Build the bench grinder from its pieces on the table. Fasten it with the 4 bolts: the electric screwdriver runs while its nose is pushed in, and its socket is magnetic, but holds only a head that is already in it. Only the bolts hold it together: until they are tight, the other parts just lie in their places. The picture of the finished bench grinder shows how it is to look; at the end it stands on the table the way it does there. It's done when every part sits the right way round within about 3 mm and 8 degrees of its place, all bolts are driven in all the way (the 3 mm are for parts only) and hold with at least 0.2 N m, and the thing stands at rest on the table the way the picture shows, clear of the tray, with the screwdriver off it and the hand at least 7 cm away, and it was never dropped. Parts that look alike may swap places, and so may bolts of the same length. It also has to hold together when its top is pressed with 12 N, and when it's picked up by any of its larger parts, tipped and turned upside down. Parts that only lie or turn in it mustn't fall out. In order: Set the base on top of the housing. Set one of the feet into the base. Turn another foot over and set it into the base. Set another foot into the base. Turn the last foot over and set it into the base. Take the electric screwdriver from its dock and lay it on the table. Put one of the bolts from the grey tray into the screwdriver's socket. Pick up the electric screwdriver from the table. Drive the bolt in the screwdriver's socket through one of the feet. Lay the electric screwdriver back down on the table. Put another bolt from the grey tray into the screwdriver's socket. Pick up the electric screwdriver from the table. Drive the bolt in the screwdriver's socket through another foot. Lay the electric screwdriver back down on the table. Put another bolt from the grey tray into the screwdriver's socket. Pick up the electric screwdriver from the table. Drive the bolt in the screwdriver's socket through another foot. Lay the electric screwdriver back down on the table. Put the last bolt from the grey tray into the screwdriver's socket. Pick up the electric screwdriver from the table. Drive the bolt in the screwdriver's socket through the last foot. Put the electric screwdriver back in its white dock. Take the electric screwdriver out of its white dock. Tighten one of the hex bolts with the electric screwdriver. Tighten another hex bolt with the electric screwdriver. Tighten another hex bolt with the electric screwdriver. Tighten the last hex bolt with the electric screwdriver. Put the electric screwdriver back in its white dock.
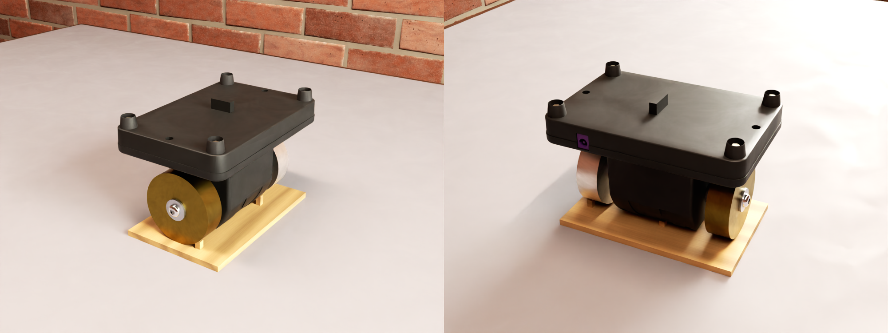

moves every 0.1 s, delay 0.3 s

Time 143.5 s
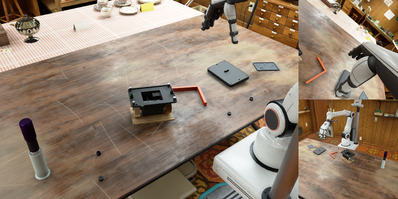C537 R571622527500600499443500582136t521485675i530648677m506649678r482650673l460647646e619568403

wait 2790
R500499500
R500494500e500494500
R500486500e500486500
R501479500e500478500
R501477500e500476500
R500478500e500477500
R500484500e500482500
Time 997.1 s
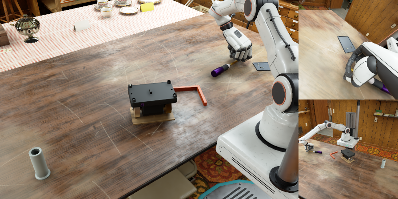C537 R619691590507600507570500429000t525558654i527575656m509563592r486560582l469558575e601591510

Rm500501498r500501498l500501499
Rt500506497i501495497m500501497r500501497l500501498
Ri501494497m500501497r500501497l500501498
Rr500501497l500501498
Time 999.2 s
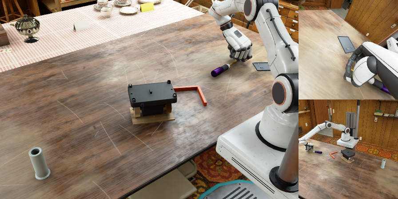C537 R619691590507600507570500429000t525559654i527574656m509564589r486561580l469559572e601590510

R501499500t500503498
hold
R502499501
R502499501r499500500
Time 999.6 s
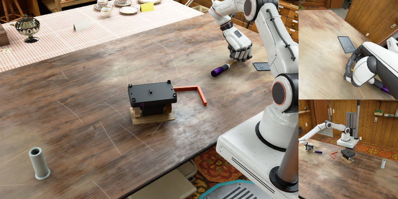C537 R619691590507600507570500429000t525559654i527574656m509564591r486561581l469559573e601591510

Ri500498499m500500501
R501499500r500500501
hold
Rl500500501
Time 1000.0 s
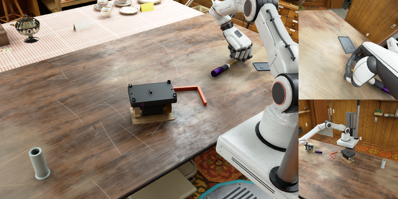C537 R620691591507600507570500429000t524558654i527574656m509564591r486560581l469558574e602591511

hold
hold
hold
Rl501500500
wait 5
Rm500499501
hold
hold
hold
hold
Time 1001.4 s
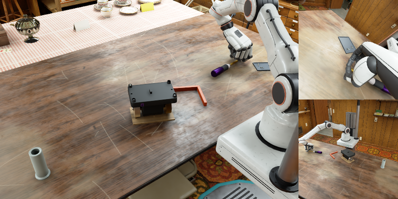C537 R620691591507600507570500429000t524558654i527575656m509563593r486560582l469558574e602591511

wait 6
Rt500503499
Rt500501500i500499500
Rt500499500i500501500
hold
Rt500498500i500502500
Rt500497500i500503500
Rt500495500i499506500m500500501r500499501l500500501
Rt500495500i499506500m500499506r500498506l501497504
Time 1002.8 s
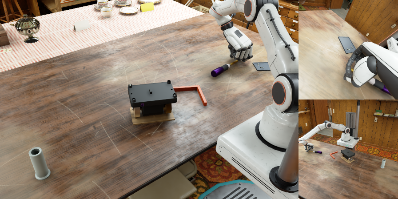C537 R620691591507600507570500429000t524557654i527575656m509563593r486560582l469558574e602591511

Rt500496500m500500508r500498506l501497505
Rm500500504r500500505l501498504
Rm499500503r500500503l500500502
Rm499500503r500500503l500500503
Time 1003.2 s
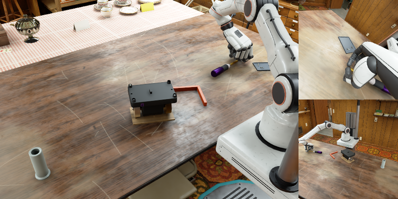C537 R620691591507600507570500429000t524553654i526581656m509562595r486559584l469557576e602591511

Rr500500503
Rm500500503r500500503l500500503
Rm500500503r500499502l500500502
Rm500500503l500500502
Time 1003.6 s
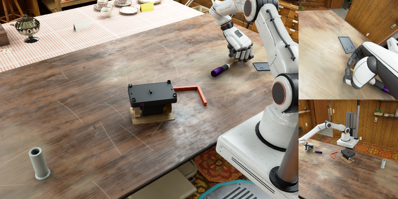C537 R620691591507600507570500429001t524551654i526583657m509562602r486558591l470555582e602591511

Rr500499501
hold
hold
hold
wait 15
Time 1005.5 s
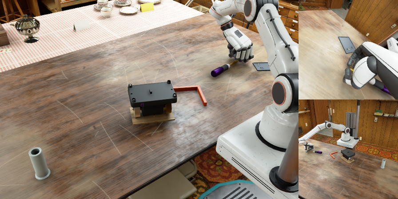C537 R620691591507600507570500429000t524551654i526583657m509561605r486557594l470555585e602591511

hold
hold
hold
hold
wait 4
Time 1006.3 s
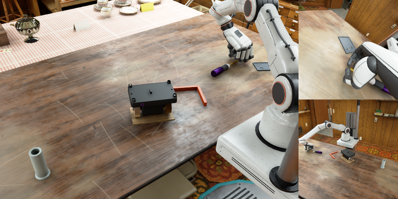C537 R620691591507600507570500429000t524551654i526583657m509561605r486557594l470555585e602591511

hold
hold
hold
hold
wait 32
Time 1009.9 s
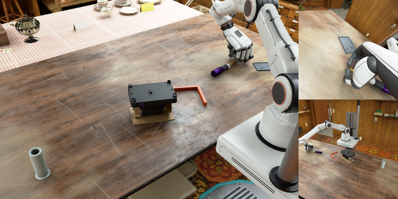C537 R620691591507600507570500429000t524551654i526583657m509561605r486557594l470555585e602591511

hold
hold
hold
hold
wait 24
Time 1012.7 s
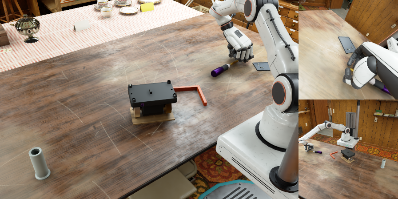C537 R620691591507600507570500429000t524551654i526583657m509561605r486557594l470555585e602591511

hold
hold
hold
hold
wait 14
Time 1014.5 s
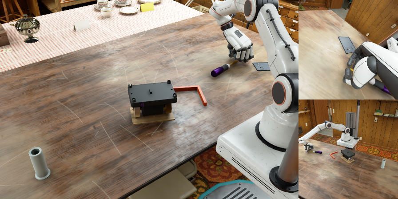C537 R620691591507600507570500429000t524551654i526583657m509561605r486557594l470555585e602591511

hold
hold
hold
hold
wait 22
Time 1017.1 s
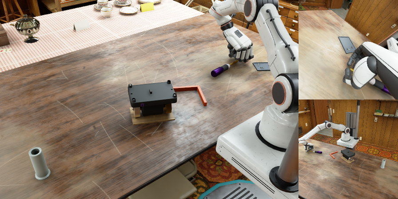C537 R620691591507600507570500429000t524551654i526583657m509561605r486557594l470555585e602591511

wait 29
R500498499
R500496499
R499492500501499500500
R495488502501498501500
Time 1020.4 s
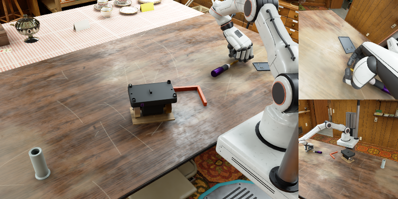C537 R620691591507600507570500429000t524551654i526583657m509561605r486557594l470555585e602591511

R490485505500496503500
R483484510500493506500
R477483514501490508500
R476486513501488509500
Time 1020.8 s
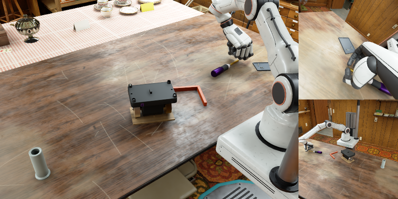C537 R617687593505600508573502431000t524551654i526583657m509561605r486557594l470555585e601589510

R479490510499486511500
R486493505498486512500
R492495500497486511500
R496496496496486511500
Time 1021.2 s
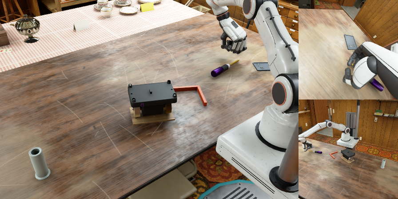C537 R608681598492599508582511443000t524551654i526583657m509561605r486557594l470555585e600588509

R499496493496486512500
R501497492496486512500
R500498492496486511500
R499499492496486511500
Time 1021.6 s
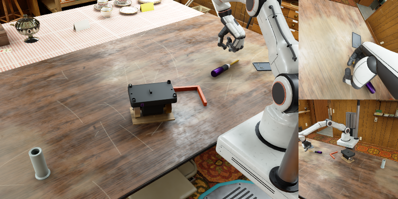C537 R603680597472596497590525463000t524551654i526583657m509561605r486557594l470555585e603584507

R498498492497486512500
R499498492498486512500
R499498492499486511500
R498498492499486511500
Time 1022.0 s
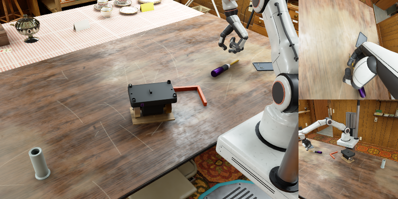C537 R602679593457589484590540481000t524551654i526583657m509561605r486557594l470555585e607580505

R498497492500486511500
R498499492500486511500
R497498492501485511500
R498498492502485510500
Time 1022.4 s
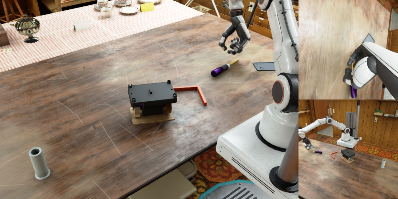C537 R600678590448580472584555500000t524551654i526583657m509561605r486557594l470555585e610577504

R498497491502486510500
R497498491502486510500
R497498492503486510500
R496498491504486511500
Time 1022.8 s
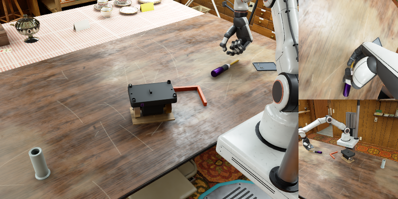C537 R599677586443572460572567519000t524551654i526583657m509561605r486557594l470555585e613575502

R496498491505485511500
R497498491505486509500
R497497491505486509500
R496497490506486509500
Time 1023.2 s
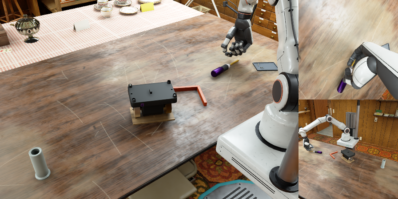C537 R597677582442566452556575536000t524551654i526583657m509561605r486557594l470555585e615573500

R495497490507486509500
R495497490507486509500
R496497490507486508500
R496497489508486508500
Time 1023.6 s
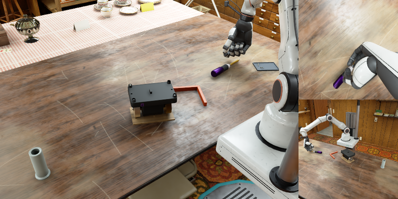C537 R596676578445562444534578553000t524551654i526583657m509561605r486557594l470555585e617570498

R496496489509487508500
R496496489509487507500
R496497489510486507500
R496496488510487506500
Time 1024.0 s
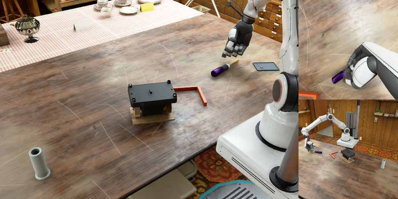C537 R594675573451563440508572569000t524551654i526583657m509561605r486557594l470555585e618566494

R496496488510487506500
R495495488511487506500
R495496488512487505500
R495495487512488504500
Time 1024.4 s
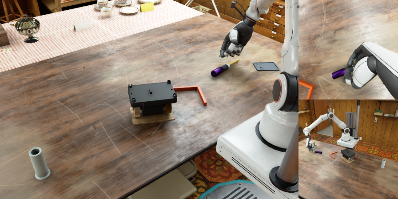C537 R592674569457568440489562578000t524551654i526583657m509561605r486557594l470555585e619563491

R496495487512488504500
R496496489512488503500
R496497490513488503500
R496497492514489502500
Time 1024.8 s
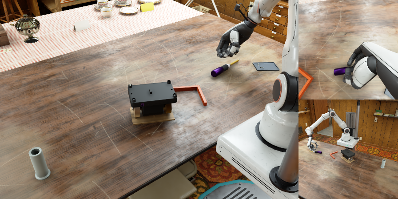C537 R590673564465577446466543584000t524551654i526583657m509561605r486557594l470555585e619557484

R497496494514489501500
R497496495514489501500
R497497495514489500500
R498498495514490499500
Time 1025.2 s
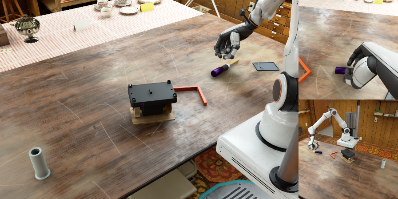C537 R589672562471585457452526584000t524551654i526583657m509561605r486557594l470555585e618554479

R497498494514490498500
R498498495512491498500
R498498496510492498500
R499499497507495499500
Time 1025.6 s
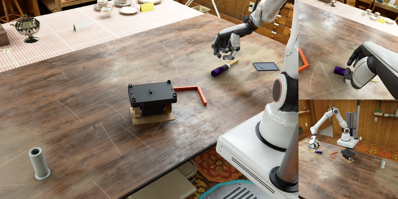C537 R588672561478594472439509578000t524551654i526583657m509561605r486557594l470555585e618550473

R499499498505497499500
hold
hold
hold
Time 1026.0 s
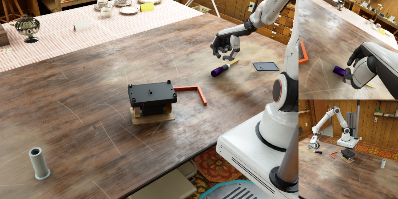C537 R588672560484598485430500572000t524551654i526583657m509561605r486557594l470555585e617547468

hold
hold
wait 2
Rt500497504i499505506m500500504
Rt500482516i497522518m499504525r499498513l501498504
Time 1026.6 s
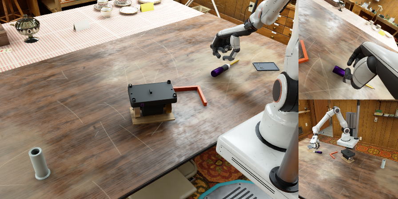C537 R588672560484597485430500572000t524551654i526583657m509561605r486557594l470555585e617547468

Rt500459523i499545522m497531557r498510549l502496527
Rt500444515i501553511m496561561r495553573l497524561
Ri505534501m497572541r497586558l490575559
Rt498478498i506514498m500552514r499567526l487588528
Rt497491497i504507498m501528501r501540502l494557499
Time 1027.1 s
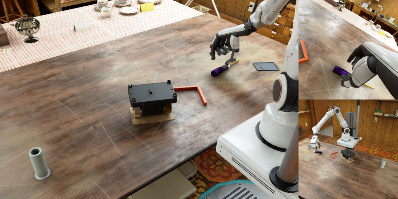C537 R588672560484597485430500572082t524508678i524631680m506593665r484571649l471554621e617548468

Rt498496499m501512499r500516498l499524491
Rl501509495
Rr500503499
Rt500499500l500501500
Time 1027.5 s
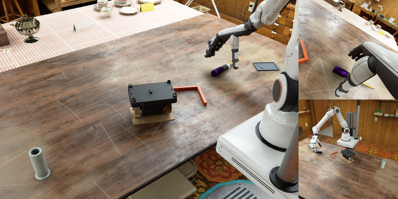C537 R588672560484597485430500572136t521485675i530648677m505647678r483647674l460642649e617548468

hold
Rl500501500
Rl500501500
hold
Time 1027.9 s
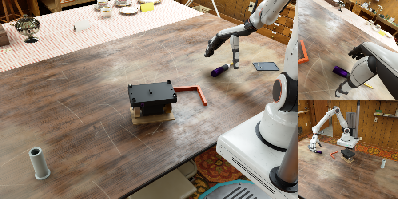C537 R588672560484597485430500572136t521484675i530649676m506649678r482649673l460647646e617547468

hold
hold
hold
hold
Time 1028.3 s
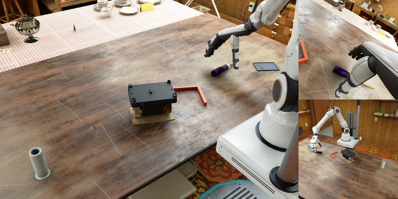C537 R588672560484597485430500572136t521484675i530649676m506649678r482649673l460647646e617547468

hold
hold
hold
hold
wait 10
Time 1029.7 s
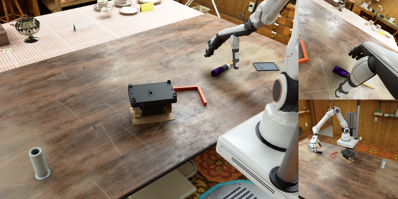C537 R588672560484597485430500572136t521484675i530649676m506649678r482649673l460647646e617547468

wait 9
R500500499t500507502i500490502m500496500r500496500l500497502
R500502499t500513502i500485502m500490500r500490500l501493504
R500506499t500514501i500485501m500488500r500488500l501492504
R500509499t500509500i500489500m500488500r500488500l501492504
R501511499t500505500i500490500m500488500r500488500l500493503
R500511499t500505500i500489500m500488500r500488500l500494503
R500511499t500507499i500489500m500488500r500488500l500492503
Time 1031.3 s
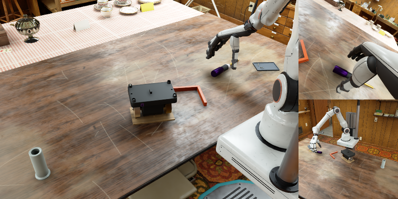C537 R587673560484597485431500572118t522497677i530634678m506639678r483639673l461641649e617548469

R500511499t500508499i500489500m500488500r500488500l500491503
R500510499t500510500i500489500m500488500r500488500l500488502
R500509499t500512500i500495500m500490500r500495500l500486501
R500509500t500511500i500497500m500495500r500495500l500489500
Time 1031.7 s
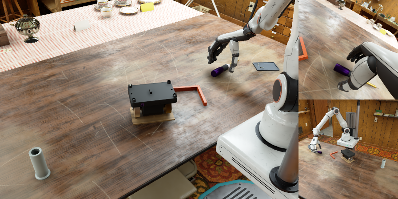C537 R588678560484597484430500572095t521505677i530620678m506624678r483624673l461632653e617549472

R500509500t500499500i500498500m500499500r500496500l500497499
R500507500t500508499i500493499m500496499l500499500
R500504499t501521497i500487498m500492498
R501502499t502531495i500485497m500491498l500499500
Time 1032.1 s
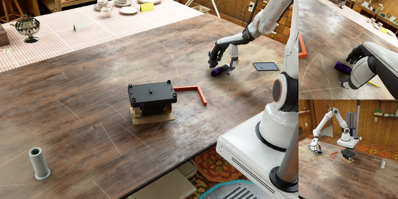C537 R588683560484597484431500572070t522519677i529610678m506611678r483613673l461614656e617551475

Rt500496501i500506501m500503501
R500500499
Rt498490503i500503502m500500502r500498500l500499500
Rt499503500i500495500m500495500r500495500l500495500
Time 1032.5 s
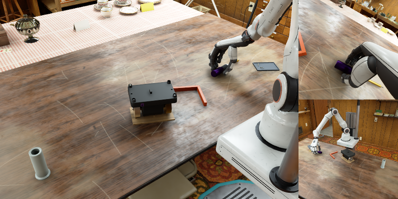C537 R588685560484597485430500572040t523539674i529597676m506603676r483610673l461613655e617552476

Ri500494500r500495500
Rt500505500i500493500m500494500r500495500l500495500
Rm500495500r500495500l500495500
Rt500503500i500494500m500495500r500495500l500495500
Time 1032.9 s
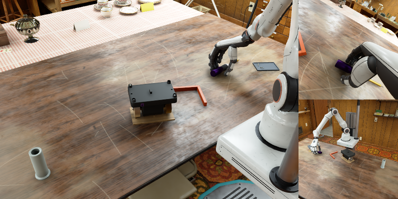C537 R588686560484597485431500572051t521530677i529602678m506604678r483606673l461610655e617552476

Rt500504500i500498500m500495500r500495500l500495500
Rt500504500m500495500r499495500l500495500
Rt500504500i500499499m500495500r499495500l501495500
Rt500504500m500499500r500495500l501495500
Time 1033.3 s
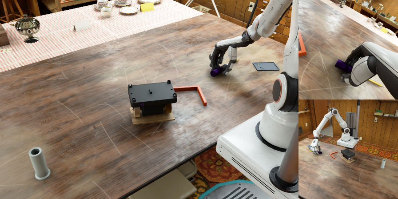C537 R588686560484597485431500572042t521534677i529596679m506598678r483601673l460604655e617552476

Rt500504500r500495500l500495500
Rt500504500m500501500r500495500l500495500
Rt500504500i500501500r500495500l500495500
Rt500503499i500499500m500499499r500499500l500498500
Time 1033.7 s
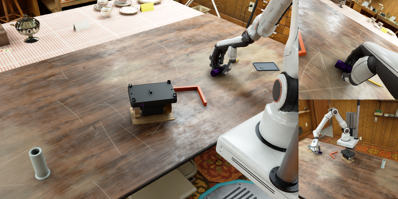C537 R587686560484597485431500572034t521539677i529595678m506594678r482594673l461598655e617552476

Rt501516495i500492498m500495498r501497499
Rt502528490i500485496m500491497r501496498
R500499499500500500500t503533488i499482495m500490497r501494498
R500499499i499482495
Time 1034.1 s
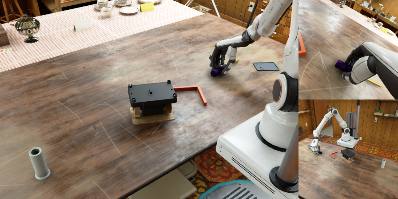C537 R588686560484598485430500572031t522542677i530595678m506594678r482591673l461592655e617552476

Ri499481495m501490497
hold
hold
R500496499
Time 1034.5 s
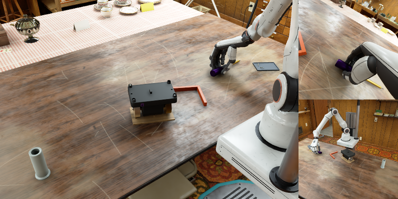C537 R588686560484598485430500572027t523545676i529595678m505593678r483590673l461592655e617552476

R500493499
R501490499t501531488i500481494
R501489499
hold
